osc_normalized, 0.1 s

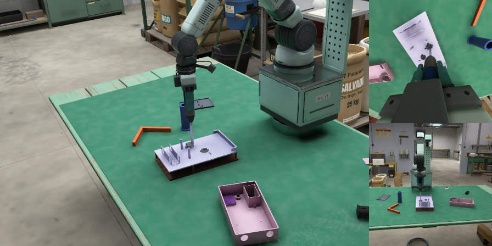R 460 -45 210, 0 1 -100, -33 -94 -1, 35. Camera 1069 1182 854, -38 -80 -46, -88 46 -8

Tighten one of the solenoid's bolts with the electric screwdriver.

[0.004, -0.001, -0.007, 0.000, 0.000, 0.000, 1.00]
